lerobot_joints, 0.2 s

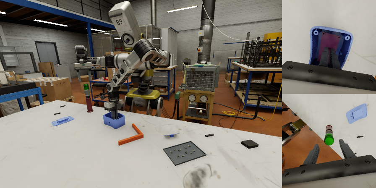R joints 96 89 -71 139 -70 106 171, 254 -313 257, 0 0 -100, 87 -49 0, 60. L joints 104 2 -130 107 -91 47 -1, 341 -5 30, 5 -3 -100, -98 21 -6, 7. Torso joints 376. Base. Camera 934 491 406, -86 -44 -28, -44 90 -5
{"right_j1.pos": 96.4, "right_j2.pos": 89.5, "right_j3.pos": -71.0, "right_j4.pos": 139.0, "right_j5.pos": -70.3, "right_j6.pos": 106.2, "right_j7.pos": 171.4, "right_grip.pos": 54, "left_j1.pos": 103.9, "left_j2.pos": 2.3, "left_j3.pos": -130.2, "left_j4.pos": 107.2, "left_j5.pos": -90.8, "left_j6.pos": 46.9, "left_j7.pos": -0.7, "left_grip.pos": 6, "t1.pos": 375.9, "forward.pos": 0.0, "left.pos": 0.0, "turn_left.pos": 0.0}

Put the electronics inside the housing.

{"right_j1.pos": 96.4, "right_j2.pos": 89.5, "right_j3.pos": -71.0, "right_j4.pos": 139.0, "right_j5.pos": -70.3, "right_j6.pos": 106.2, "right_j7.pos": 171.4, "right_grip.pos": 54, "left_j1.pos": 104.0, "left_j2.pos": 1.8, "left_j3.pos": -130.2, "left_j4.pos": 106.8, "left_j5.pos": -90.3, "left_j6.pos": 47.6, "left_j7.pos": -0.8, "left_grip.pos": 0, "t1.pos": 375.9, "forward.pos": 0.0, "left.pos": 0.0, "turn_left.pos": 0.0}
